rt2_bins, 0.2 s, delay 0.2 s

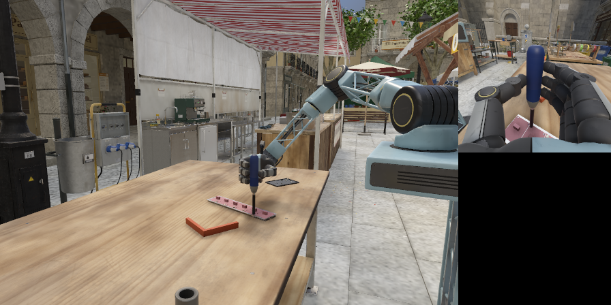R 562 46 923, -27 96 3, 96 27 0, 25, tips 0 -26 175, 30 23 178, 0 23 178, -30 22 178. Base. Camera 82 1012 1177, 51 -84 -16, -86 -52 0

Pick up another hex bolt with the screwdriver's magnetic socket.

0 123 129 131 126 121 128 238 128 128 128 128 128 128 128 128 128 128 128 128 128 128 128
